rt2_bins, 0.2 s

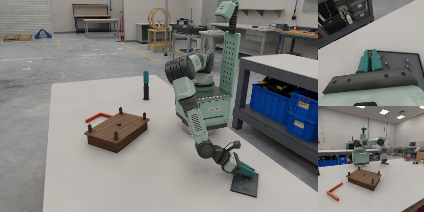R 11 457 21, -79 40 -47, 45 89 0, 11. Camera 673 1123 659, -33 -87 -37, -94 35 1

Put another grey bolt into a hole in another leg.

0 128 128 130 128 128 128 255
